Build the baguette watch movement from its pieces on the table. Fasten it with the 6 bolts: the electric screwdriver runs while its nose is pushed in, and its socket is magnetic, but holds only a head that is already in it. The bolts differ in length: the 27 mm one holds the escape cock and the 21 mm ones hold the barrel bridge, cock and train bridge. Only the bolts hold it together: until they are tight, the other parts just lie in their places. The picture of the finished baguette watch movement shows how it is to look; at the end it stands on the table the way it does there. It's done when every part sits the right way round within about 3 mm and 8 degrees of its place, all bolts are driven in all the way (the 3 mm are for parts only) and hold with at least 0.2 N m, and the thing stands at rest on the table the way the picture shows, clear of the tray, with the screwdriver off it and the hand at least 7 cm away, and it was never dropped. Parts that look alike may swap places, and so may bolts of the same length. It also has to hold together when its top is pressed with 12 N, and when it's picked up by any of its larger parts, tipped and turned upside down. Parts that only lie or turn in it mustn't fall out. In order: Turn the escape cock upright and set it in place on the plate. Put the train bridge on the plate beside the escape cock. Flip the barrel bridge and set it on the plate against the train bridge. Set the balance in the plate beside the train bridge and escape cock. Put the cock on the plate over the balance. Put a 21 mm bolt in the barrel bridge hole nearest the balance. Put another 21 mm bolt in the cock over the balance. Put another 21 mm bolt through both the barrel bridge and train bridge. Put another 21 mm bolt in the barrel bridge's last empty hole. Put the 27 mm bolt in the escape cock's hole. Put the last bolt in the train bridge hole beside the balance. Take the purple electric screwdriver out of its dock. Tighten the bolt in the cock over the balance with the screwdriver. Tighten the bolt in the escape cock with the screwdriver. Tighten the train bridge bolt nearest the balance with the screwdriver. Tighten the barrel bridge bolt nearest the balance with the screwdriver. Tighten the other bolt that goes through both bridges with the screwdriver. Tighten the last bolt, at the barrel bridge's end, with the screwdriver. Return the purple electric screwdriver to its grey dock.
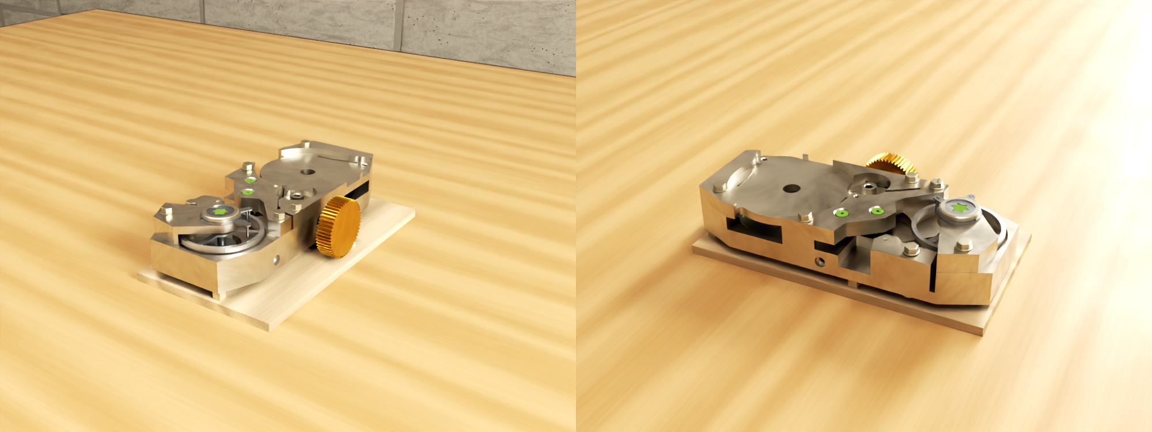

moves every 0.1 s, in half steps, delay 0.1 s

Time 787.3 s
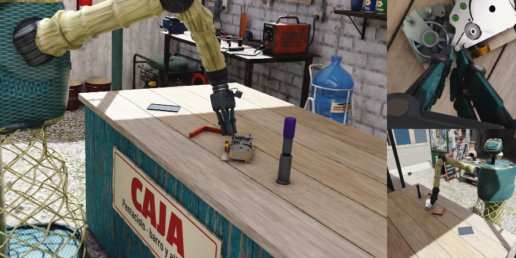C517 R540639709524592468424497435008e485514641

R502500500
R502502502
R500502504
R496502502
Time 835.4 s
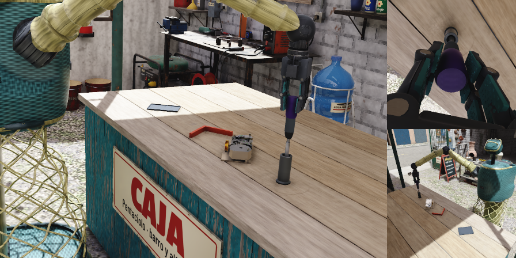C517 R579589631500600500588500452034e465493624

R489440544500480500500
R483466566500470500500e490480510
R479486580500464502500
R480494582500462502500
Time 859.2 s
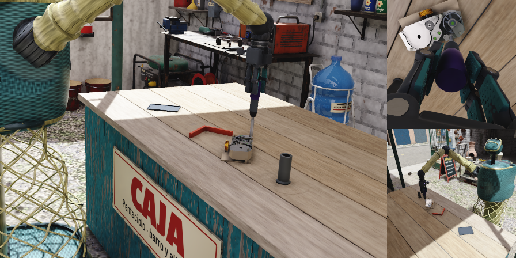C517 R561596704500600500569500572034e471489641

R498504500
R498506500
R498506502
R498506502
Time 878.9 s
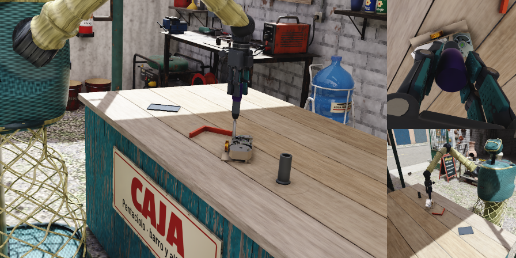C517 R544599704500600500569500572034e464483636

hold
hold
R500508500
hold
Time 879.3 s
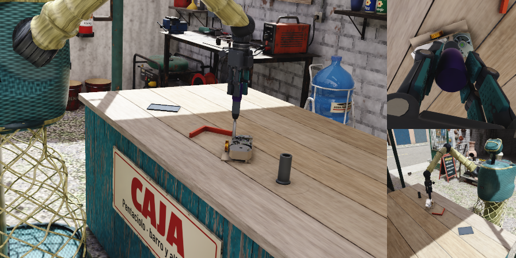C517 R544599704500600500569500572034e464483636

hold
hold
hold
R500508500
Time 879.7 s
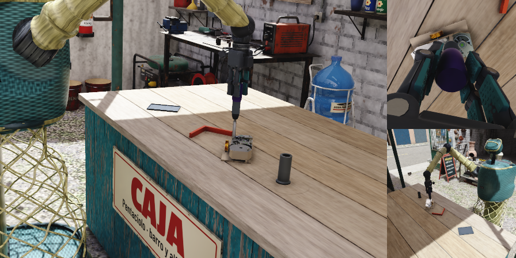C517 R544599704500600500569500572034e464484636

hold
hold
hold
hold
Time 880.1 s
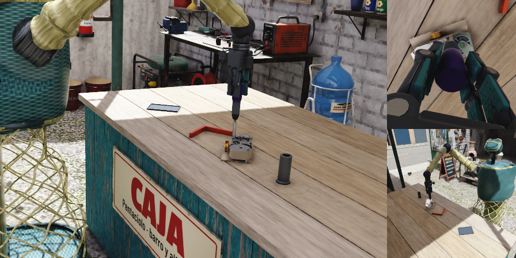C517 R544599704500600500569500572034e464484636

hold
R500508500
hold
hold
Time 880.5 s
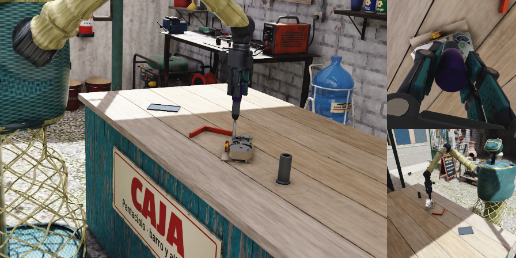C517 R544599704500600500569500572034e464484636

hold
R500508500
hold
hold
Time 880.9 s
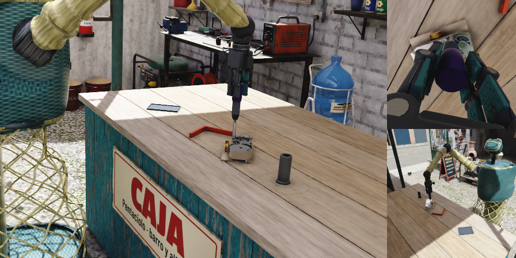C517 R544600704500600500569500572034e465484636

R500508500
hold
hold
R500508502
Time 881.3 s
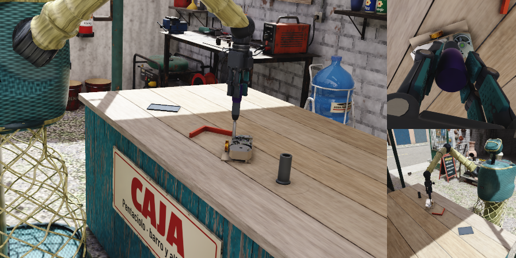C517 R544600704500600500569500572034e465484636

hold
hold
hold
hold
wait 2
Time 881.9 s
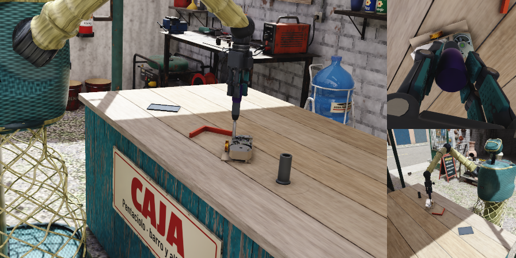C517 R544600704500600500569500572034e465484636

R500508500
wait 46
R500500500
R500490500
R500484500
R500478500
R496466494
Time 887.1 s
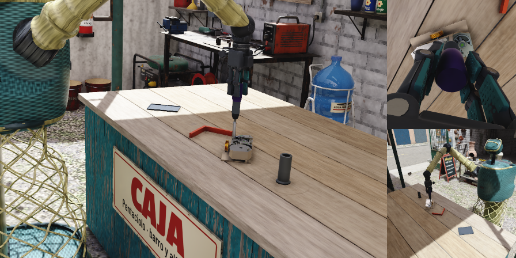C517 R544599704500600500569500572034e464483636

R492466484
R492482480e488500476
R494500482
R498506490
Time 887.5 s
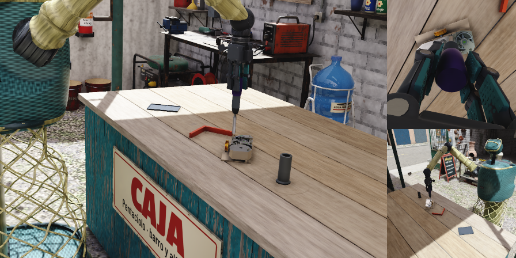C517 R543593702501600500569500572034e461481633

hold
R498496502
hold
hold
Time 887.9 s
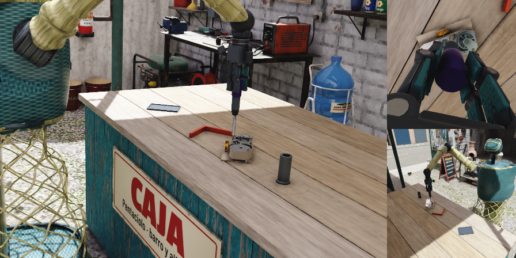C517 R543594700501600500569500572034e461482632

hold
hold
hold
hold
hold
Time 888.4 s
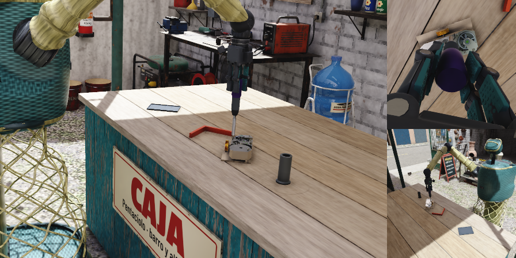C517 R543594700501600500569500572034e460482631

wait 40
R498498502
R498500502
R500502502
R500504502
R498504500
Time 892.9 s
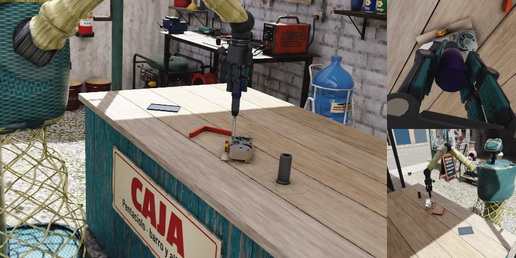C517 R543595700501600500569500572034e461482632

R498506500
R498506500
R500506502
R500506502
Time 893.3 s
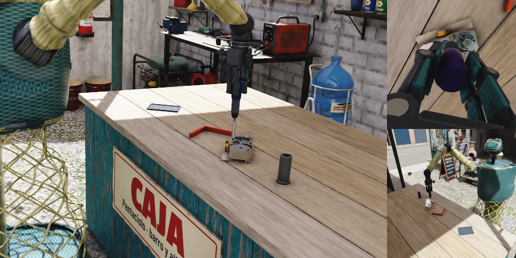C517 R543597700501600500569500572034e461482632

R500510502
R498510500
R498510500
hold
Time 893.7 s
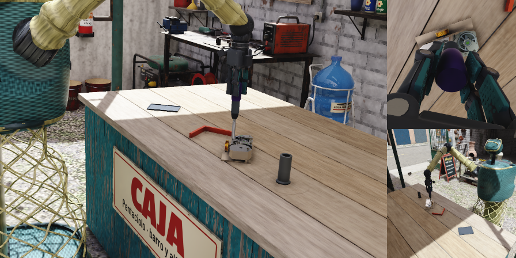C517 R543598700501600499570500572034e462482633

R500506500
hold
hold
hold
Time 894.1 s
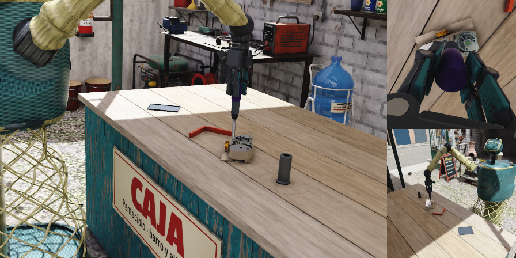C517 R543598700501600500569500572034e462483633

hold
R500506502
hold
R500508500
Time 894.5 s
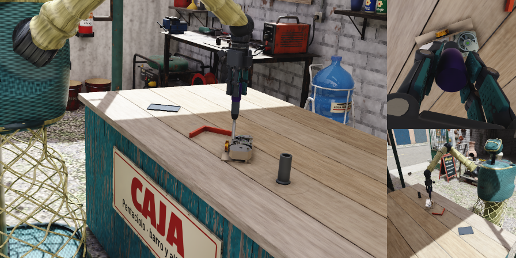C517 R543598700501600499569500572034e462483633

hold
hold
hold
hold
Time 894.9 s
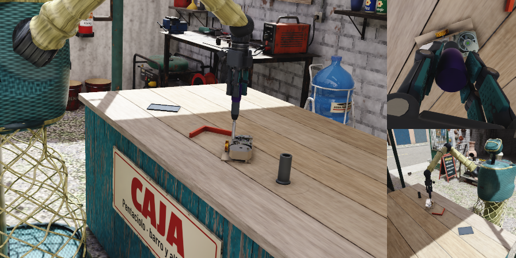C517 R543598700501600500569500572034e462483633

R498508500
hold
hold
hold
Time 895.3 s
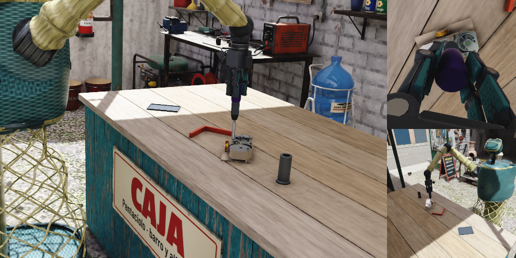C517 R543599700501600500569499572034e462483633

hold
R500508500
hold
hold
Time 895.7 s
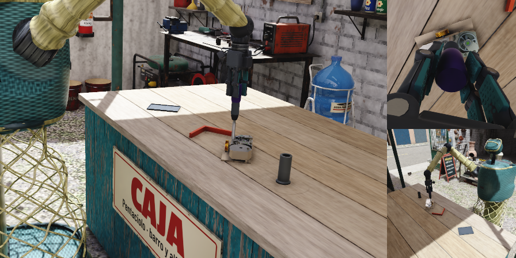C517 R543599700501600500569500572034e462483633

hold
hold
R498508502
hold
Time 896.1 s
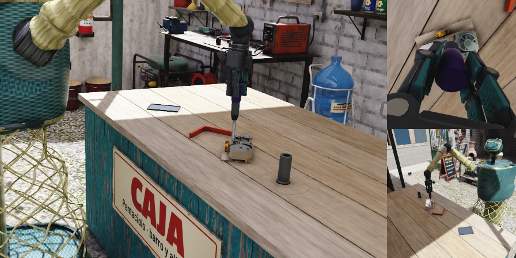C517 R543599700501600500569500572034e462483633

hold
hold
R500508500
hold
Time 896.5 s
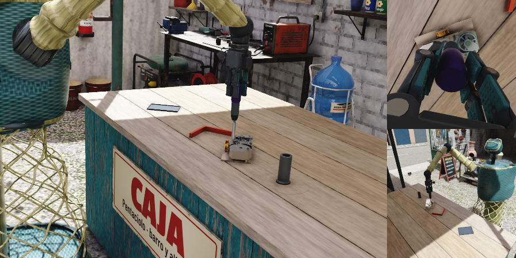C517 R543599700501600500569500572034e462483633

R500508500
hold
hold
hold
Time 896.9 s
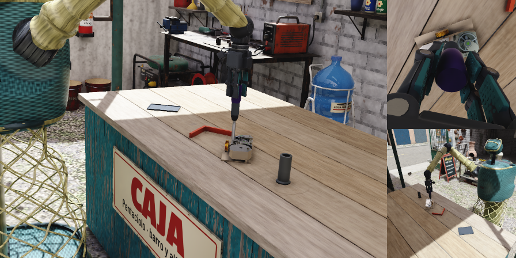C517 R543599700501600500569500572034e462483633

hold
R500508500
hold
hold
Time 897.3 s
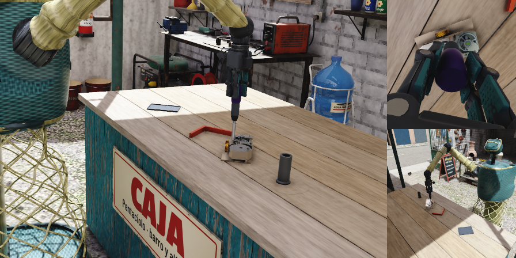C517 R543599700501600500569500572034e462483633

R498508502
hold
hold
R500508500
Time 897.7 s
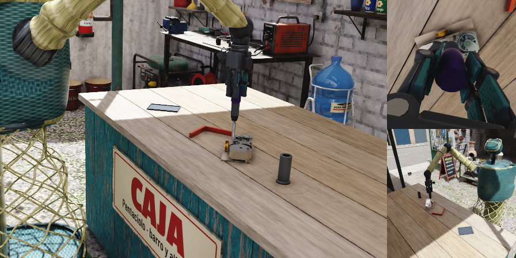C517 R543600700501600499570500572034e462483633

hold
hold
hold
R498508500500500500500
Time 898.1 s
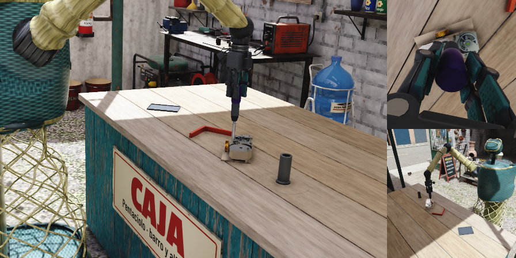C517 R543600700501600500569500572034e463483633

hold
R500508500
hold
hold
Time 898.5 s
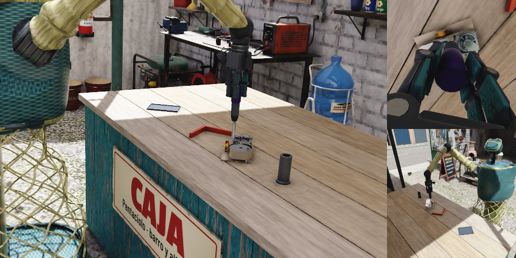C517 R543600700501600500569500572034e463483633

hold
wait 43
R498506500
R498496500
R500484500
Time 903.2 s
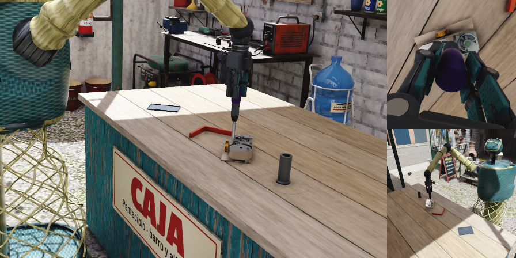C517 R543600700501600500569500572034e462483633

R500474500e492496490
R508464494
R528466477
R549480461
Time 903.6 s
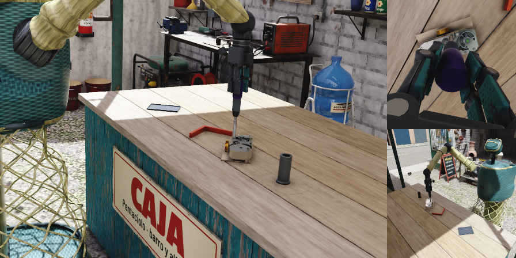C517 R545594699501600500569500572034e461482631

R561494453e514526486
R557500455
R539504467500500498500
R522504484
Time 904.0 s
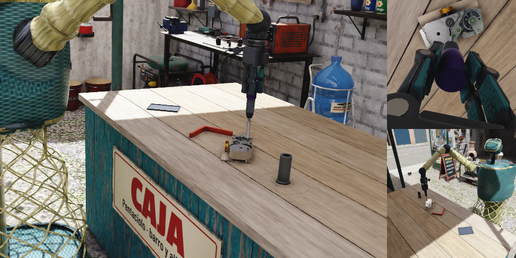C517 R557593689500600500569500572034e464487629

R508502494
hold
hold
hold
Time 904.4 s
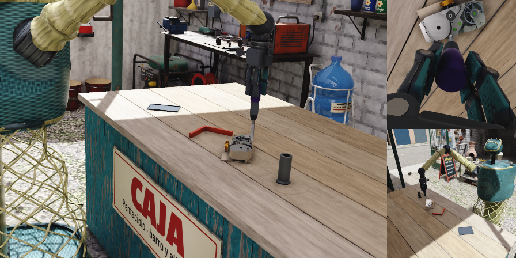C517 R559594688501600500569499572034e465488629

hold
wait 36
R498498502
R498500500
R498502500
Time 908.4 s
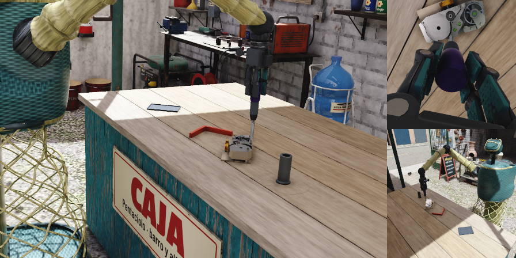C517 R559594688501600500569499572034e465488629

R498504500
R498506502
R498506502
R498506502
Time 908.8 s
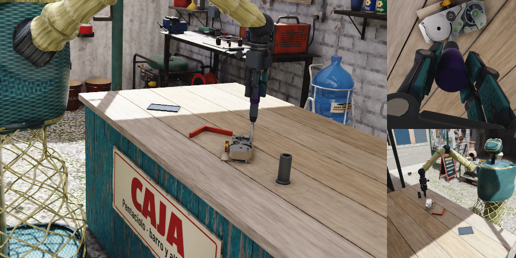C517 R558596688501600500569499572034e465489629

R500504500
R500506500
R500510500
R500510502
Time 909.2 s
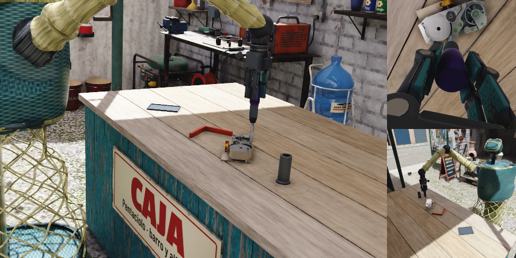C517 R558597688501600500569499572034e465489629

R500508502e504508494
R500508500
hold
R500510498
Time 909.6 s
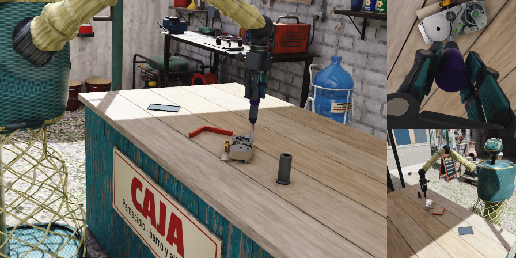C517 R558598688501600500569499572034e466490629

hold
hold
R500506500
hold
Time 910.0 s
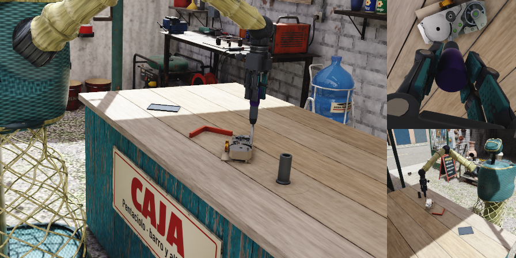C517 R559598688501600500569499572034e466490629

hold
hold
R500506500
R500508500
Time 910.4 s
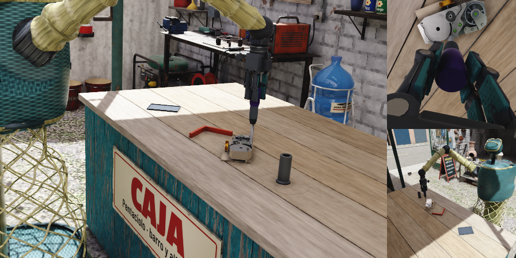C517 R559598688501600500569499572034e466490629

R498508500
hold
hold
hold
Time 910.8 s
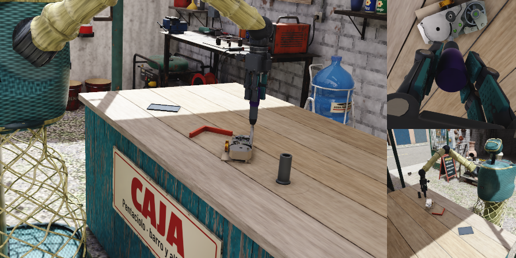C517 R558598688501600500569499572034e466490629

R500508500
hold
hold
hold
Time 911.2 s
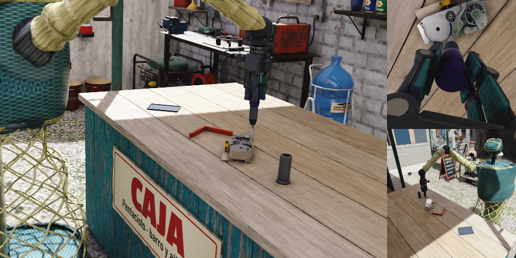C517 R558599688501600500569499572034e466490629

hold
R500508500
hold
hold
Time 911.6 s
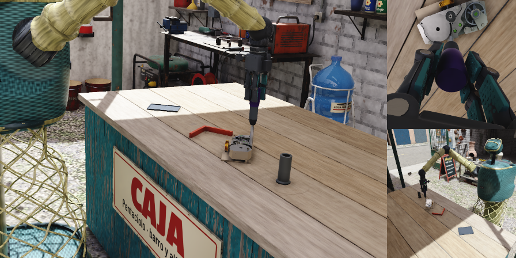C517 R558599688501600500569499572034e466490629

hold
R500508498
hold
hold
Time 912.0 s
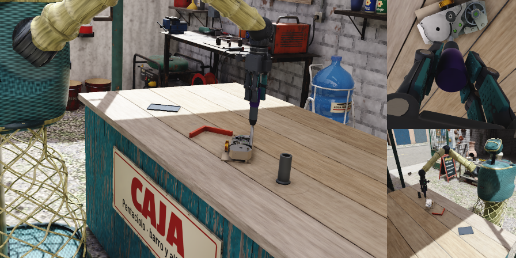C517 R559599688501600500569499572034e466490629

hold
R498508500
hold
hold
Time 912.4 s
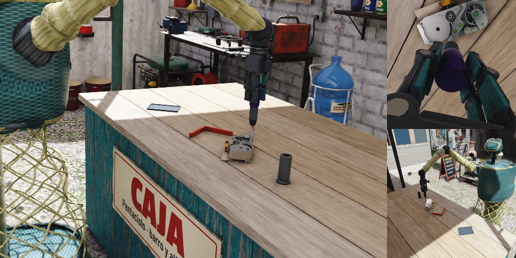C517 R558599688501600500569499572034e466490629

hold
R500508500
hold
hold
